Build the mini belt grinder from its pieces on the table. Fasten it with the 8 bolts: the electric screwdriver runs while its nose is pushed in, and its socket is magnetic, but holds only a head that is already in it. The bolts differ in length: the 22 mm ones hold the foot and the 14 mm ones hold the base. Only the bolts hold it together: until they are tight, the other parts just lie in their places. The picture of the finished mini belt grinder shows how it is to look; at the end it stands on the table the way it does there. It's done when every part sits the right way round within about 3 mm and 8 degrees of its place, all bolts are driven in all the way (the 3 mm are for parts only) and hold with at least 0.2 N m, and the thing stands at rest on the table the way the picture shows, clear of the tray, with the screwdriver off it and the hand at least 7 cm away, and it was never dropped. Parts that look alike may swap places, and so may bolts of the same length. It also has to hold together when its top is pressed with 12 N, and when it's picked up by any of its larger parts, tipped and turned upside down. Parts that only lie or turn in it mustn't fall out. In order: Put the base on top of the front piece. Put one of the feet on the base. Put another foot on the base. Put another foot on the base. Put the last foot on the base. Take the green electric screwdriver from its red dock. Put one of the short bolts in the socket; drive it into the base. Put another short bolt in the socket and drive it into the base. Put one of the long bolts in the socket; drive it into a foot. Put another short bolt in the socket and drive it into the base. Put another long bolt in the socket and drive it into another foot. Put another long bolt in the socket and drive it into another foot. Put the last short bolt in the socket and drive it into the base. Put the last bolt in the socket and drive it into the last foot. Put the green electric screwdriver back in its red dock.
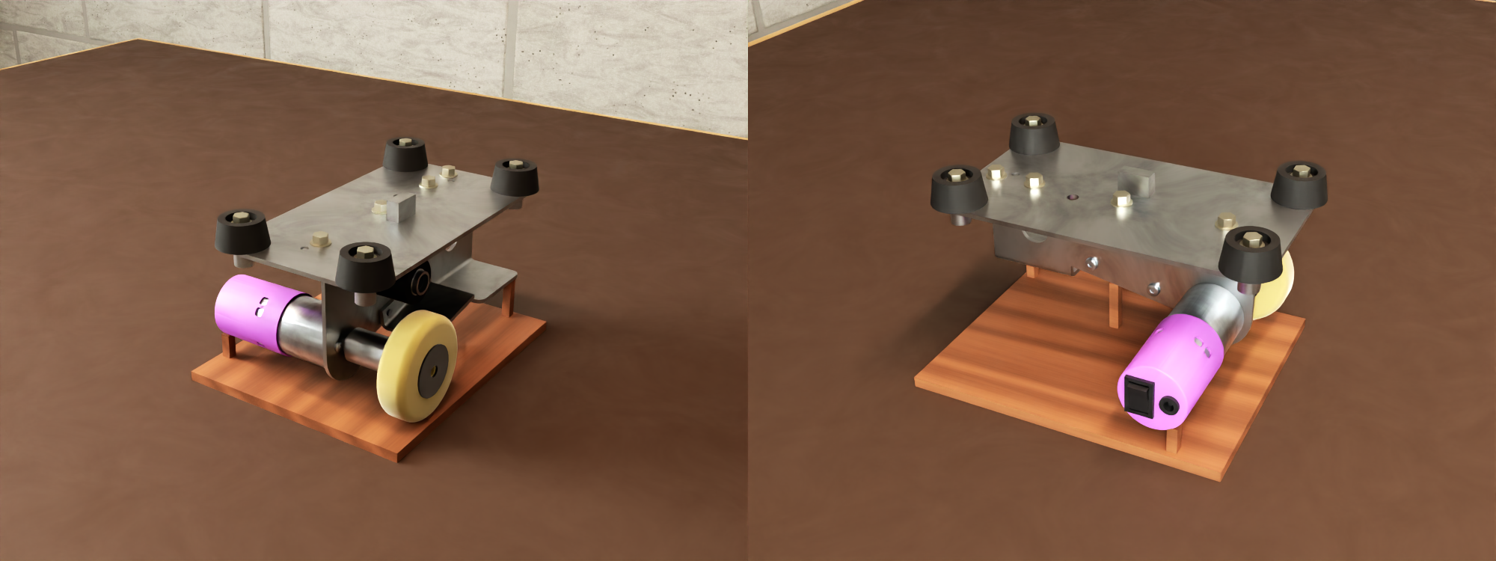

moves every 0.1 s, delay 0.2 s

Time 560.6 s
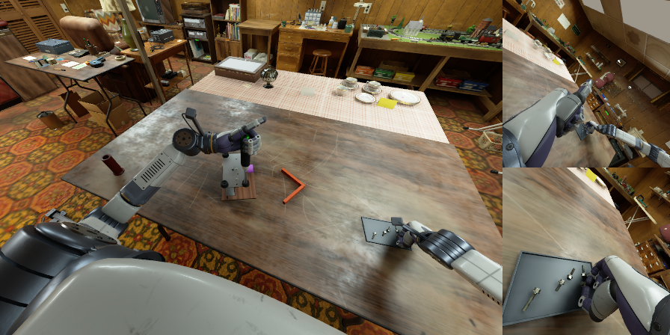C550 R634667307499600500568501574000t518539604i519556605m507544569r490540562l479539556e633585214 L508586341579506439439503421000t565405579i522465563m505468565r489469564l472458573e401616297 E522549

Rm500500497l500500498
Rt500504499i501496499m500500497r500501498
Rr500501498l500501499
Rm500501498l500501499
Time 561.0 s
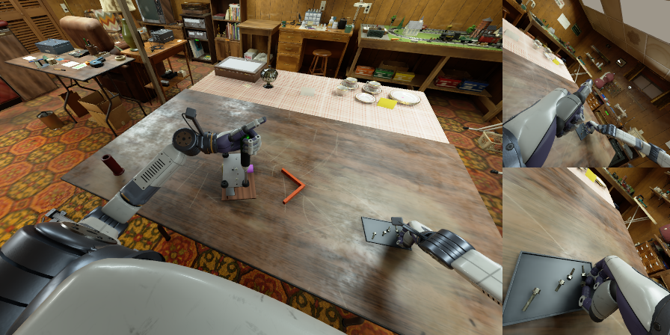C550 R634667307500600500568501574000t518539605i519556606m507544566r490541558l479540553e633585214 L508586341579506439439503421000t565405579i522465563m505468565r489469564l472458573e401616297 E522549

Rt500505498i500495498
R500499501r499501499l500501499
R500498501i501495498
R500495501r499502499
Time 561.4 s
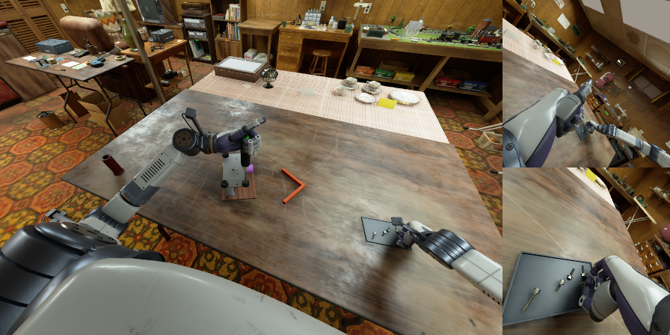C550 R634667307500600500568501574000t518539605i519556607m507545563r490541557l479541552e633585214 L508586341579506439439503421000t565405579i522465563m505468565r489469564l472458573e401616297 E522549

R500493501t501506497i501494497
R500490501
R500488501
R500491501
